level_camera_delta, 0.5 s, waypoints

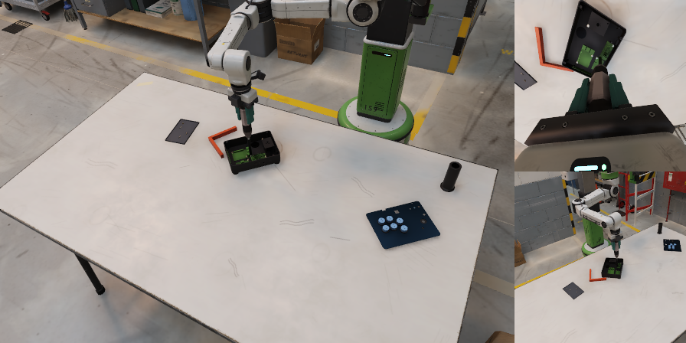R -124 901 1117, 0 100 0, 79 0 -61, 33. Base. Camera 1897, -7 73 68, 100 9 0

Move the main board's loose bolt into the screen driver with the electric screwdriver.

R475470480500525500467 B500499500
